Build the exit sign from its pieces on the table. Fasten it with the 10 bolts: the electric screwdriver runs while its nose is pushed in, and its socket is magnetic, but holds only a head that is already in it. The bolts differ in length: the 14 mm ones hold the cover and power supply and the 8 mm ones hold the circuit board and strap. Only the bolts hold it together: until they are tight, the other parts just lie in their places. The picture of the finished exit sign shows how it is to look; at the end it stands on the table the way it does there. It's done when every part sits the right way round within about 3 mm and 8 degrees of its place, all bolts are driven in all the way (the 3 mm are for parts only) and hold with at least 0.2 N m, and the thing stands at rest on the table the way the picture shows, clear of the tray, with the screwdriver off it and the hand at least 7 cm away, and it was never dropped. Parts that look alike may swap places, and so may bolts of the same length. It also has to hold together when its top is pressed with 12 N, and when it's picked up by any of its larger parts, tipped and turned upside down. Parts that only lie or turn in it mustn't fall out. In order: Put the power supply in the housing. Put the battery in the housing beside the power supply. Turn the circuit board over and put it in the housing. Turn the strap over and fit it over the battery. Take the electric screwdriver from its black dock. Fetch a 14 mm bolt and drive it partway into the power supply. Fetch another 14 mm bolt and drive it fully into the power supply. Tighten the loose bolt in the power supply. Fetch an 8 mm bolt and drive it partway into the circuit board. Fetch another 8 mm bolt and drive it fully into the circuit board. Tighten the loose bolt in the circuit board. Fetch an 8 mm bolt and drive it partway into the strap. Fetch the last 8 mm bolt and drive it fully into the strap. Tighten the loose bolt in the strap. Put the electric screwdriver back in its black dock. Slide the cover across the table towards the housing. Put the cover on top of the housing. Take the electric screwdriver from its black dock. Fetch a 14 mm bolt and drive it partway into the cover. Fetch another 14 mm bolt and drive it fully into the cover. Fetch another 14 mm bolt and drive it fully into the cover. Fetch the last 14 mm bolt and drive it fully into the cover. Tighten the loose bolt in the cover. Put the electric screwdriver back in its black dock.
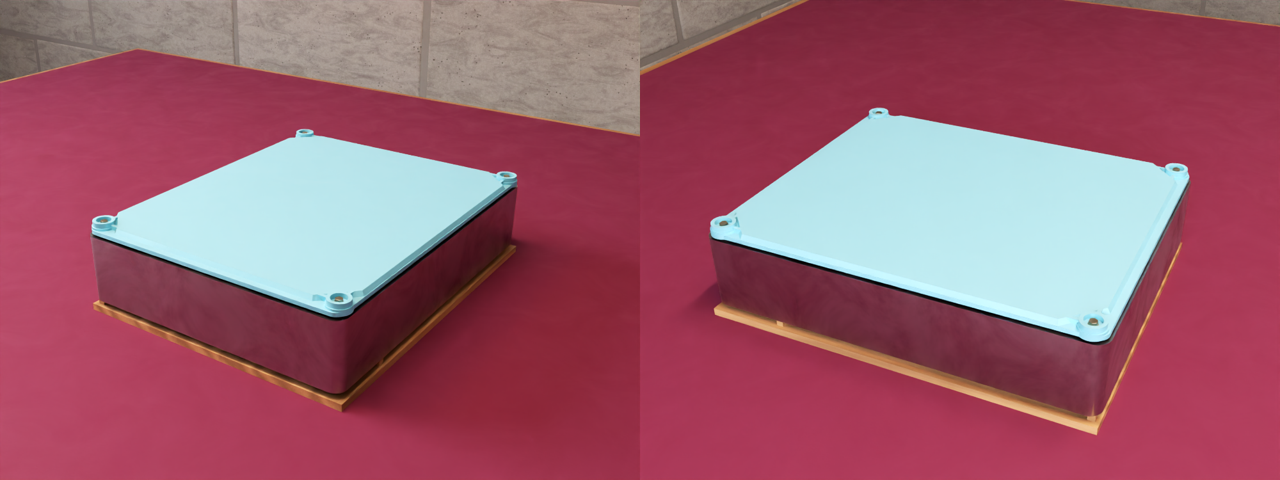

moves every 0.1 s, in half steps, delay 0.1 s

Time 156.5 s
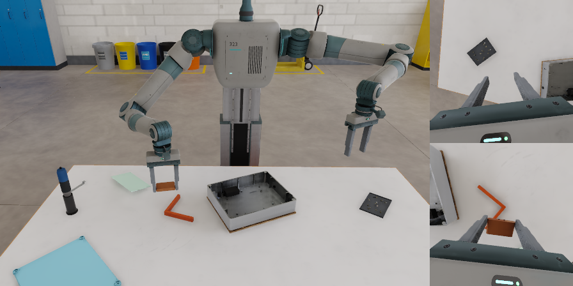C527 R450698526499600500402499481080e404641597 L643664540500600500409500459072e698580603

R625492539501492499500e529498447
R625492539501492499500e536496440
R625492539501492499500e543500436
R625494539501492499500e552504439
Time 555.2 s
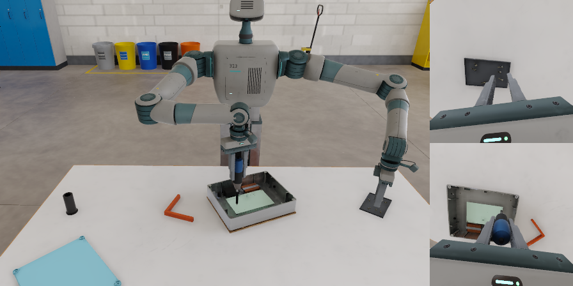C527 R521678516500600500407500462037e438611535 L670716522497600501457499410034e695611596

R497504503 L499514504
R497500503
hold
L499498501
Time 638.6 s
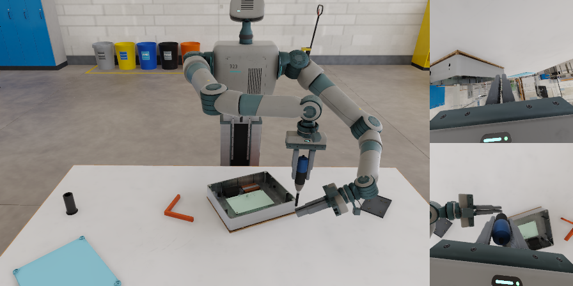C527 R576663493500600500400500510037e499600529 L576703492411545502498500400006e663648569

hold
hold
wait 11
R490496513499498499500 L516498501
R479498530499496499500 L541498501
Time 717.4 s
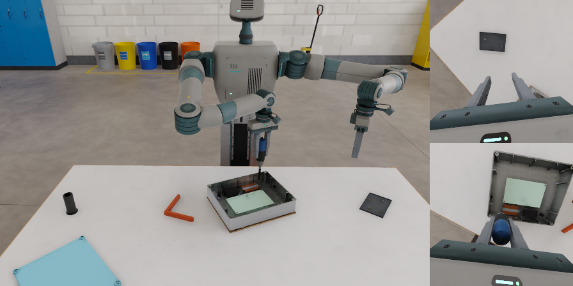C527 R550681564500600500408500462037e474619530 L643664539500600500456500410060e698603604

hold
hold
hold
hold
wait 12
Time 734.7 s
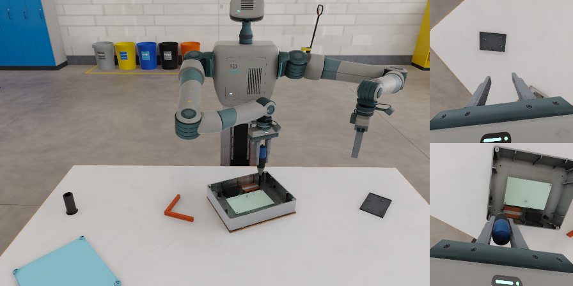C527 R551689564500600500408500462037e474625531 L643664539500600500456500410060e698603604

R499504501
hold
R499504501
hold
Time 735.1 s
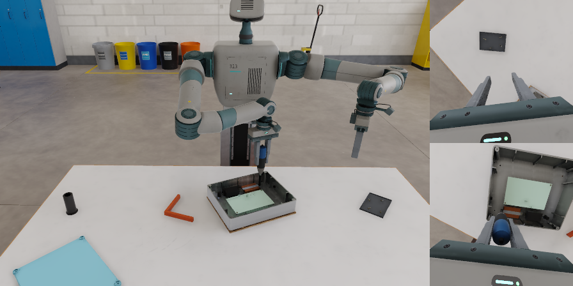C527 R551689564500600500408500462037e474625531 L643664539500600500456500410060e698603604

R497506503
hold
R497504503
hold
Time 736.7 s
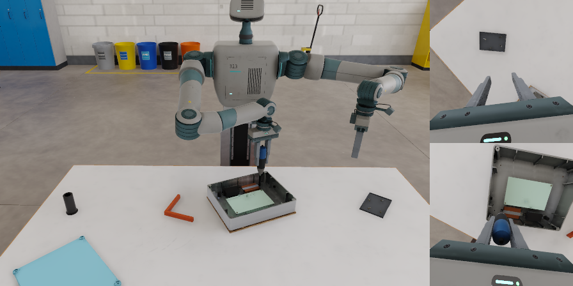C527 R551690564500600500408499461037e474625531 L643664539500600500456500410060e698603604

hold
hold
hold
hold
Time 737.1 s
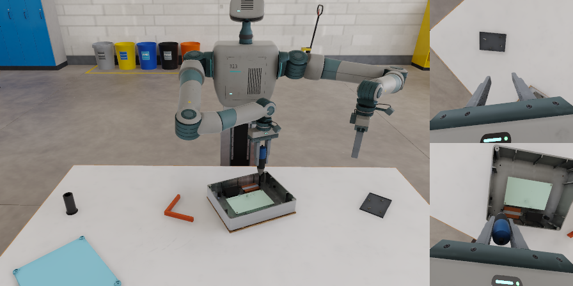C527 R551690564500600499408500462037e474626531 L643664539500600500456500410060e698603604

hold
Re493568524
hold
hold
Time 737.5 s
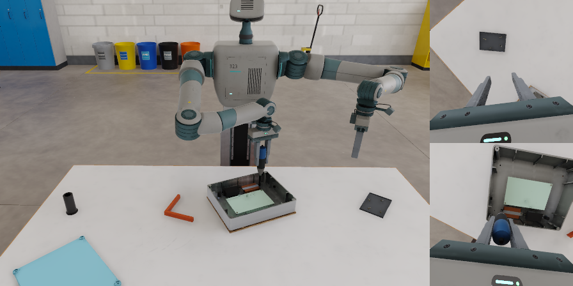C527 R551690564500600499408499462037e473628532 L643664539500600500456500410060e698603604

R497502500
R499500501e496490496
R499494501e499474490
R497492503e498466487
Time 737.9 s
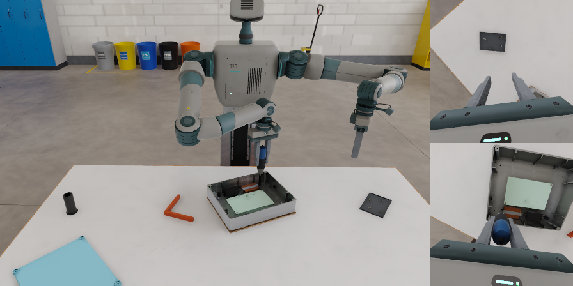C527 R551690564500600500408500462037e473633534 L643664539500600500456500410060e698603604

R497490503
R497490503
R499486501
R499482501
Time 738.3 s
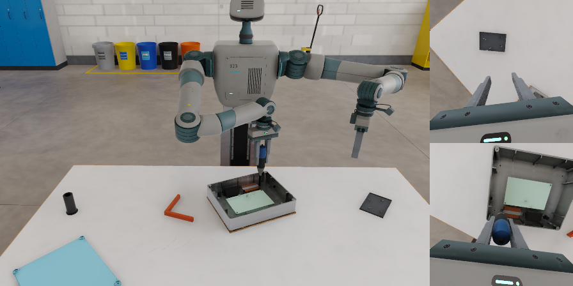C527 R551689564500600500408500462037e473629533 L643664539500600500456500410060e698603604

R499478501
R497480503
R499478504
R497476506e503482494
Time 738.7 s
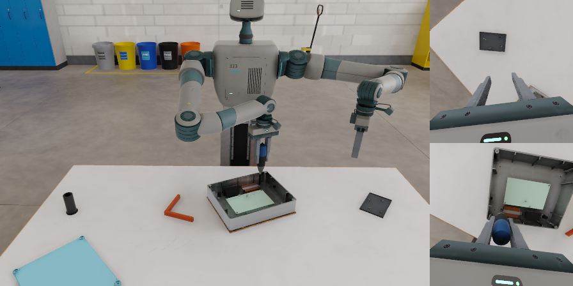C527 R551687564500600500408500462037e473627532 L643664539500600500456500410060e698603604

R497476506
R496474507
R496476507
R497480506
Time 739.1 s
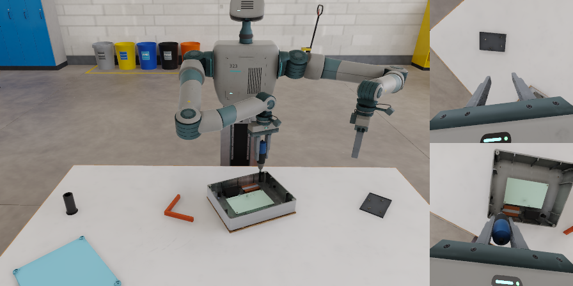C527 R551683564500600500408500462037e474625531 L643664539500600500456500410060e698603604

R487482499
R469484492
R440486481
R414488468
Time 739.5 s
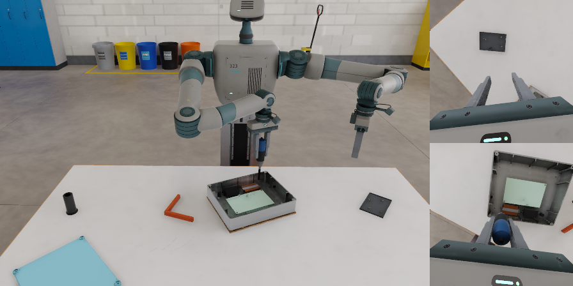C527 R549680564500600499408500462037e472623531 L644664539500600500456500410060e698603604

R404492464
R408494465501500499500
R431498474
R452500483
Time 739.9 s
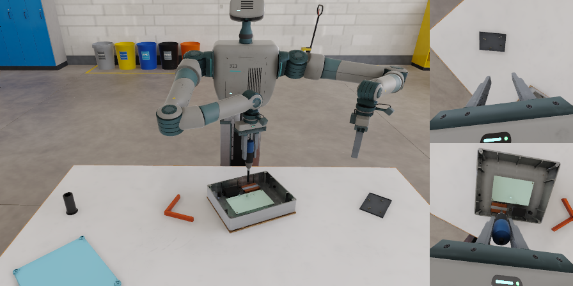C527 R535680558501600500408500462037e455621532 L643664539500600500456500410060e698603604

R473502490
R486502497
R494502500
hold
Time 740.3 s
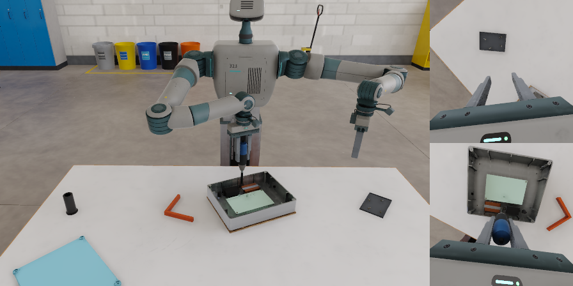C527 R529680556501600500408501462037e447621534 L644664539500600500456500410060e698603604

hold
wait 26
R499498501
R497500500
R497506500
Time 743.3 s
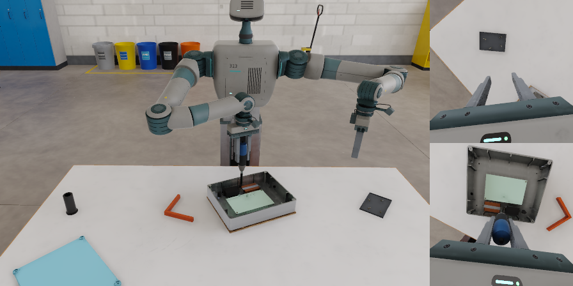C527 R529681555501600500408501462037e447621534 L643664539500600500456500410060e698603604

R499510499
R500512500
R500514500
R500514500
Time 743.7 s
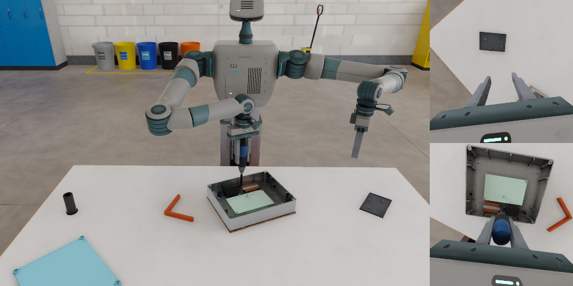C527 R529683555500600500408501462037e447623535 L643664539500600500456500410060e698603604

R500514500
R500512500
R499512501
R499510501
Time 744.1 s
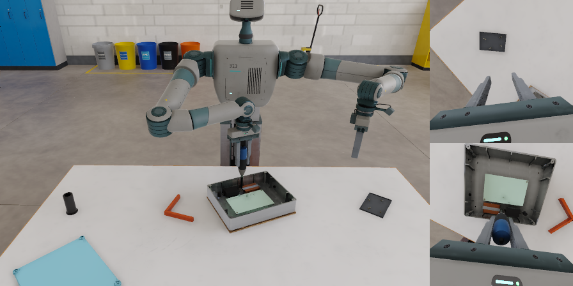C527 R529686555501600500408501462037e447624535 L643664539500600500456500410060e698603604

R499508501
R499504501
R497502503
R496500501e500496497
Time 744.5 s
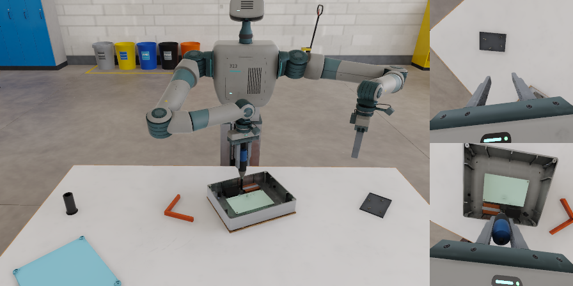C527 R529688555501600500408501462037e447626536 L643664539500600500456500410060e698603604

R496500501
hold
R499498501
hold
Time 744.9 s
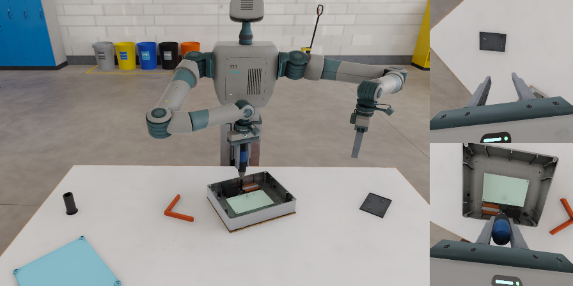C527 R529688554501600500408501462037e446626535 L643664539500600500456500410060e698604604

hold
hold
hold
hold
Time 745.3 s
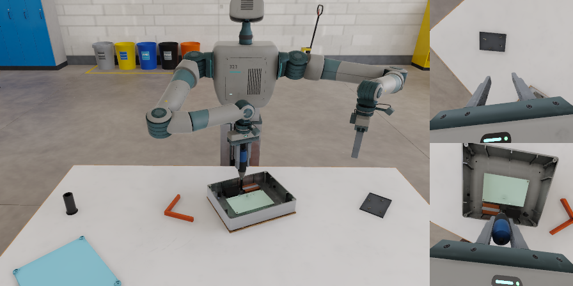C527 R529688554500600500408501462037e446626535 L643664539500600500456500410060e698604604

hold
hold
hold
hold
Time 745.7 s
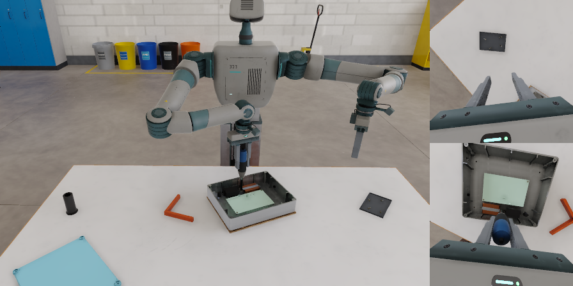C527 R529688554500600500408501462037e446626535 L643664539500600500456500410060e698604604

hold
R500500503
R500502503
R500504503
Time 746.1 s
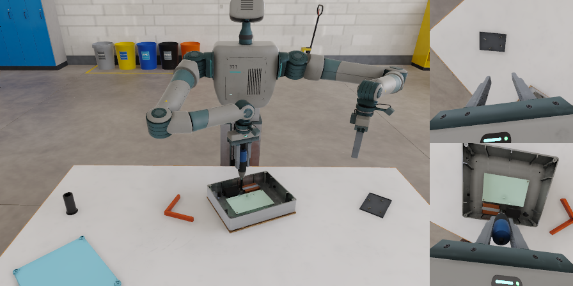C527 R529689554500600500408501462037e446626535 L643664539500600500456500410060e698604604

R500504503500500500500
R500504503
R500504503
R499504504
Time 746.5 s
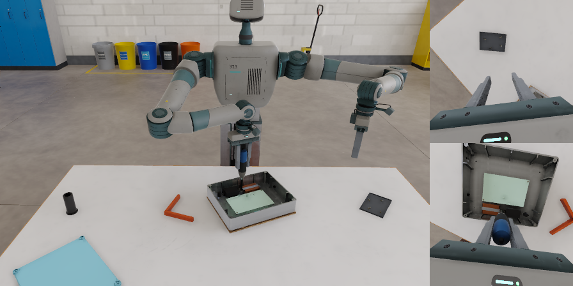C527 R529689554500600500408500462037e447626535 L643664539500600500456500410060e698604604

hold
R496504504
R494504503
R496504501
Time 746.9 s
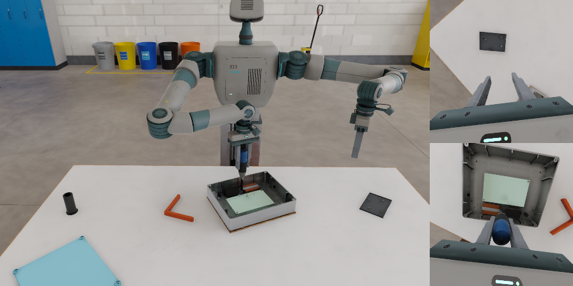C527 R529689555500600500408500462037e447626535 L643664539500600500456500410060e698604604

R497504500
hold
R500504500
R500504503
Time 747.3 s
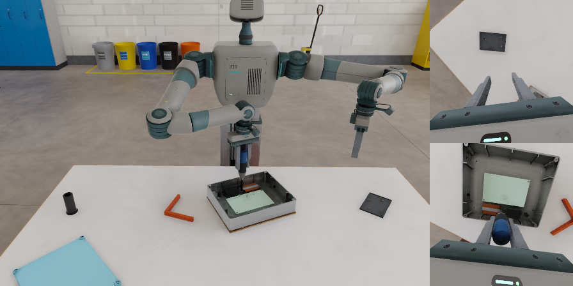C527 R529690554501600500408501462037e446626536 L643664539500600500456500410060e698604604

hold
R499504504
R497504503
hold
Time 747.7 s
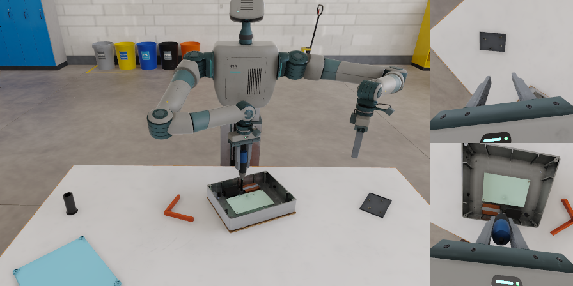C527 R530690555500600500408500462037e447627535 L643664539500600500456500410060e698604604

R497506503
hold
R497504503
hold
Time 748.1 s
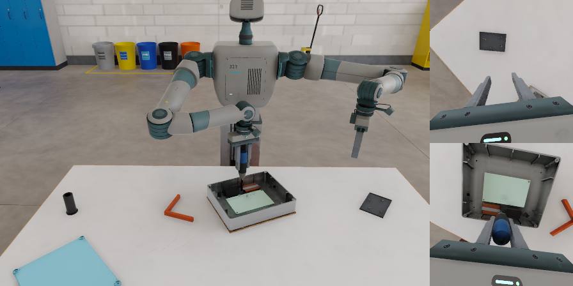C527 R529690555500600500408500461037e447627536 L643664539500600500456500410060e698604604

hold
hold
hold
hold
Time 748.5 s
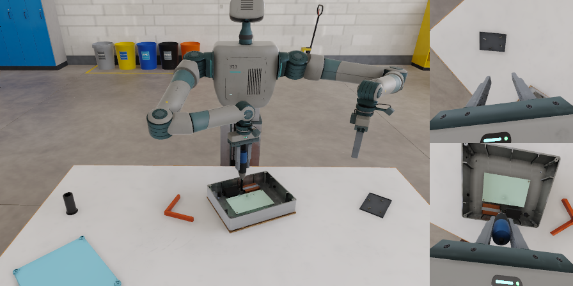C527 R529690555500600500408500462037e447627536 L643664539500600500456500410060e698604604

hold
Re500576531
hold
hold
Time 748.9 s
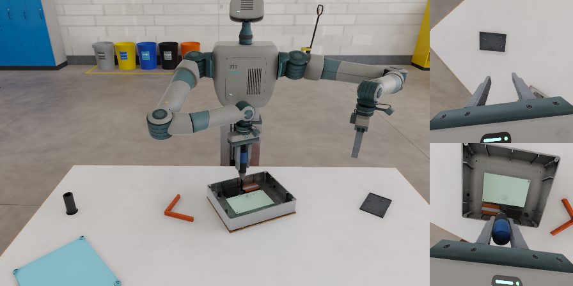C527 R529690555500600500408500461037e447629536 L643664539500600500456500410060e698604604

hold
hold
hold
hold
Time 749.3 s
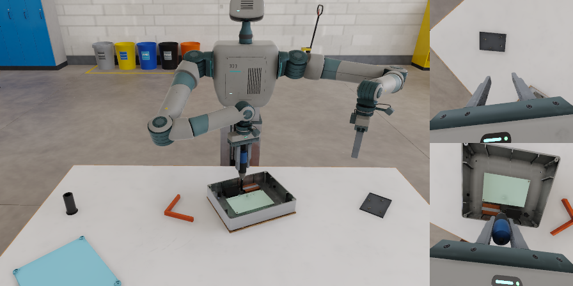C527 R529690555500600500408500462037e447636539 L643664539500600500456500410060e698603604

hold
hold
hold
hold
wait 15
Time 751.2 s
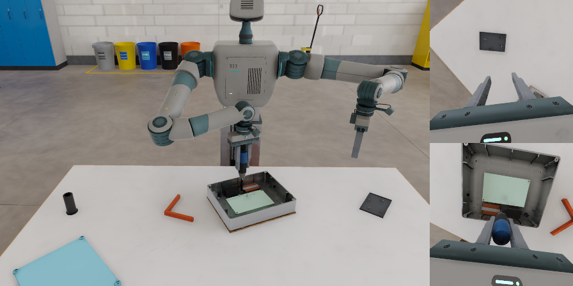C527 R529690555500600500408500462037e447636539 L643664539500600500456500410060e698603604

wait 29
R499502501
R499498501e500486494
R499494501e500474489
R497490503e500466486
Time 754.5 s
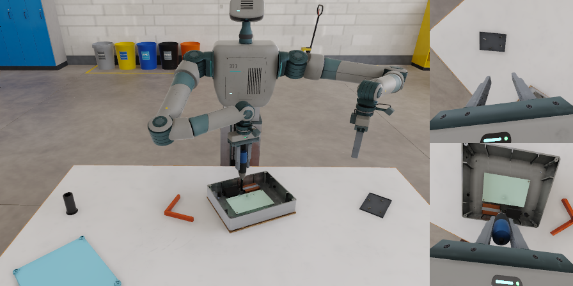C527 R529690555500600500408500462037e447635539 L643664539500600500456500410060e698603604

R497490503
R497488503
R497486503e501484493
R497482503
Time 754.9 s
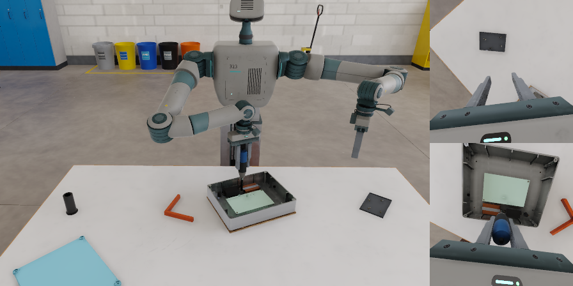C527 R529689555500600500408501462037e447632537 L643664539500600500456500410060e698603604

R499484501
R499482501
R500480503
R499476504
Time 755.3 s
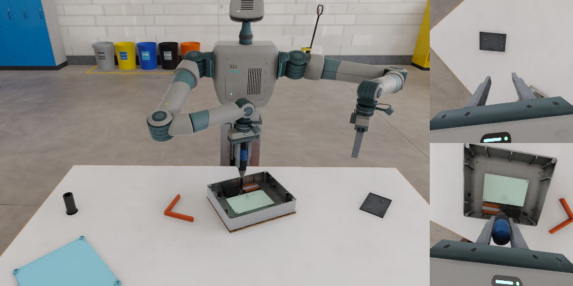C527 R529686555500600500408500462037e447629536 L643664539500600500456500410060e698603604

R497474506
R496474507e501472490
R497476509e500464489
R497480506e500458489
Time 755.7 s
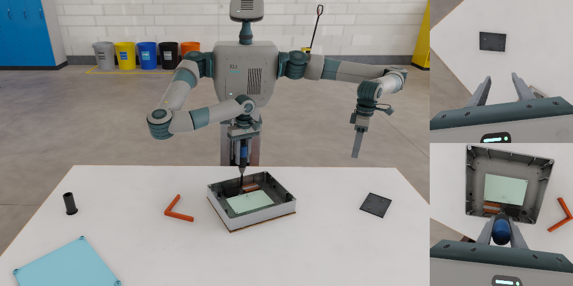C527 R529683555500600500408500462037e447627536 L643664539500600500456500410060e698604604

R497472506
R497452503e501452487
R487430499500504500500
R472414489500512500500
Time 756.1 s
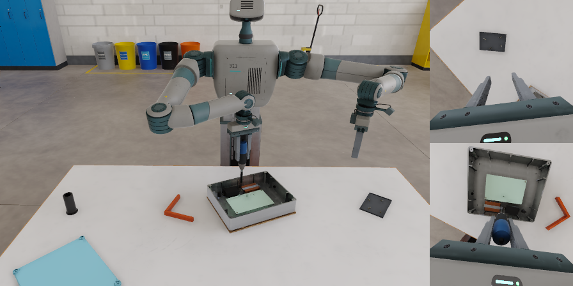C527 R529678556500600500408500462037e448620534 L643664539500600500456500410060e698603604

R446422475500522500500
R418448461500528500500
R396472451500530500500
R385488448500530500500
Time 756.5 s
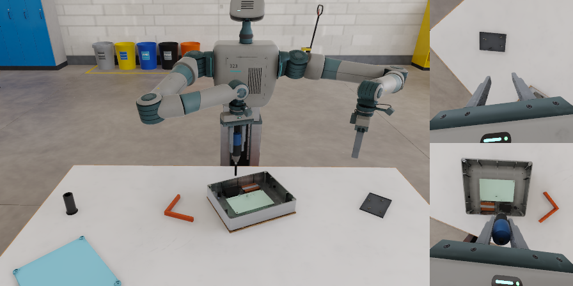C527 R520666551500600500404500473037e439611534 L644664539500600500456500410060e698603604

R384492447500530500500
R384492444499532501500
R385492443499532501500e394482567
R385492440499532501500
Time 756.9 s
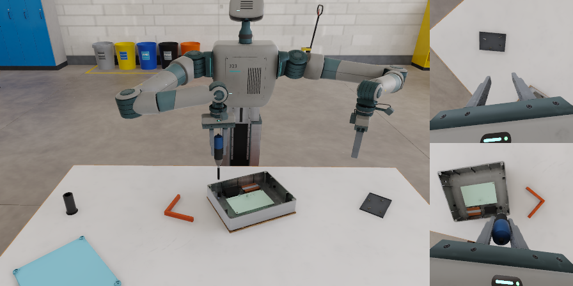C527 R500665541501600501400501491037e418609544 L643664539500600500456500410060e698603604

R384494441500530500500
R382494443500530500500
R382494446499530501500
R384494444499532501500
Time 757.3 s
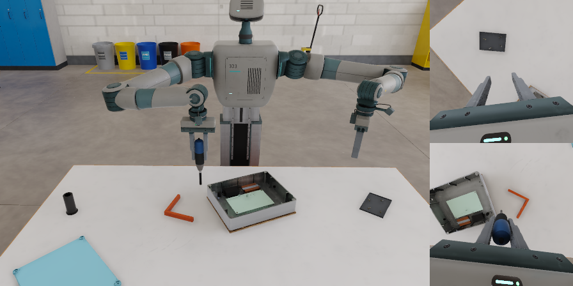C527 R481665531501600501400501509037e402607556 L643664539500600500456500410060e698603604

R385494446499532501500
R382496446499532501500
R381496447499530501500e458486551
R379496449499530501500
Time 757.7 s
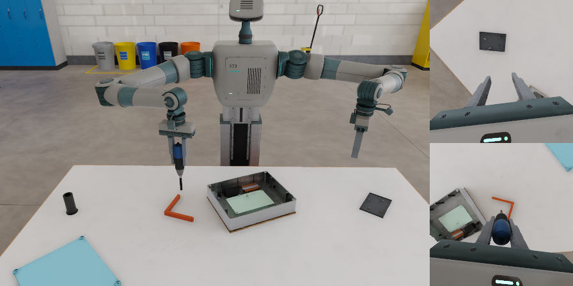C527 R462665521501600501404500528037e392605567 L643664539500600500456500410060e698603604

R379494449499530501500
R379494449499532501500
R381494447499532501500
R382494446499532501500
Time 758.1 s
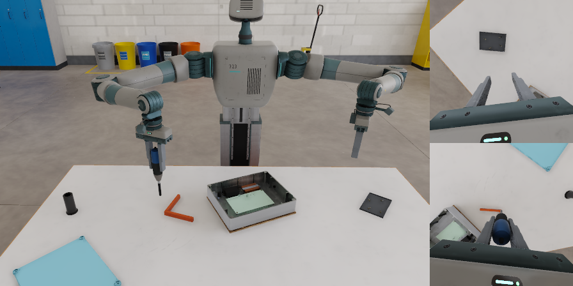C527 R442665512501600500410500544037e386604575 L643664539500600500456500410060e698603604

R381494453499532501500
R377492466499532501500
R375492487499532501500e480488531
R377490511499532501500
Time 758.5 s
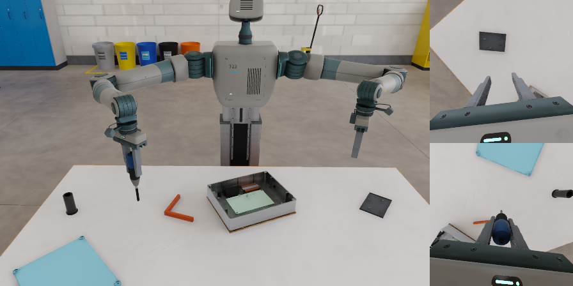C527 R421664504501600501420500560037e383603579 L643664539500600500456500410060e698603604

R379490529499530501500
R381490538499530501500
R381490540501530501500
R380490542501532501500
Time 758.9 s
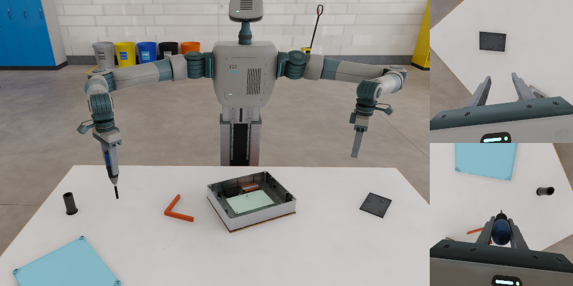C527 R401663507500600500432500574037e378601588 L643664539500600500456500410060e698604604

R379490543501532501500
R379490543499532501500
R377490545499530501500
R376488543499530501500
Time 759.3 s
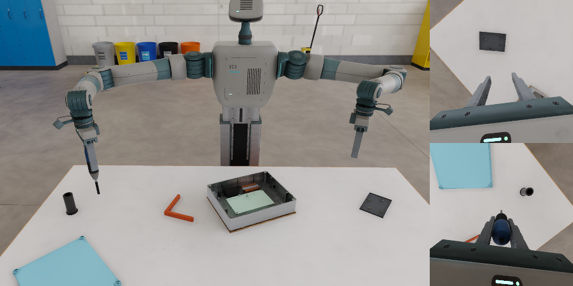C527 R380663514500600500447500585037e374600598 L643664539500600500456500410060e698604604

R374486542500530500500
R376486540501532501500e493488521
R383488539500530503500
R396490535500528503500
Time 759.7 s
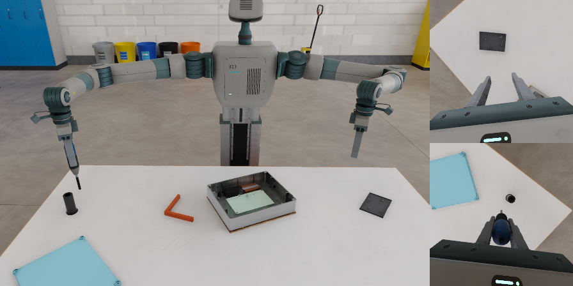C527 R359661521501600501463500593037e372598604 L643664539500600500456500410060e698604604

R418494529500522503500
R451504519
R476510510499506501500
R493510504
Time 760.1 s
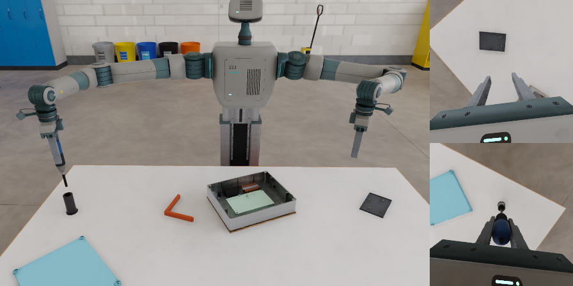C527 R345662525500600501475500597037e372598605 L643664539500600500456500410060e698604604

R500506503
hold
hold
hold
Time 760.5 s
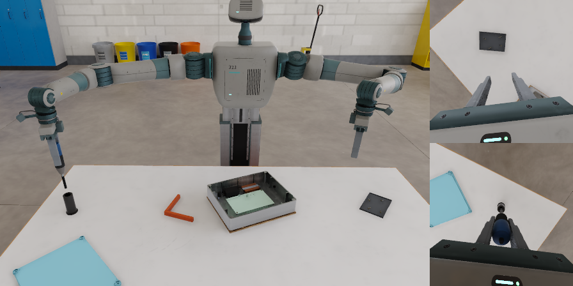C527 R345664525500600500475500597037e372598606 L643664539500600500456500410060e698604604

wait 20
R503498503
R501518501
R500546500
R500574500
R500590500
